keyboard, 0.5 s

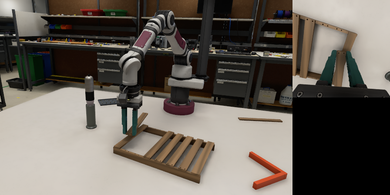R -49 356 697, 0 100 1, -96 0 28, 24. Camera 428, 1 31 95, 100 -3 0

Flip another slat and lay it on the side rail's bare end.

> a1 f24 s47 e11 x2
